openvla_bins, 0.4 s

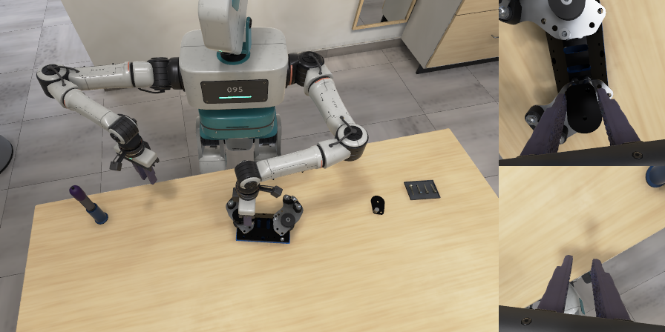R -346 41 1127, 1 54 84, -88 -39 27, 28. L -4 163 1094, 0 54 84, -6 84 -54, 45. Base. Camera 1114, -1 -54 -84

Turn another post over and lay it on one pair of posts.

128 128 128 128 128 128 55 128 130 131 128 128 128 71 128 128 128
